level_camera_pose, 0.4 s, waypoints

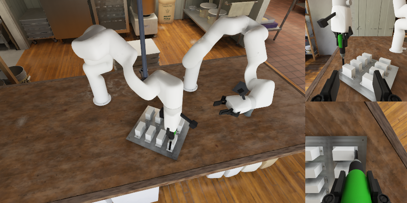R 93 666 469, 7 100 -4, -42 -1 -91, 34. L 354 656 602, -98 0 -22, -22 0 98, 55. Camera 1624, 0 71 70, 100 0 0
R523667367507600496458499409034 L588664400402500478478500598055

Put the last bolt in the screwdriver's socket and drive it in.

R524667367507600497458500409000 L588664401
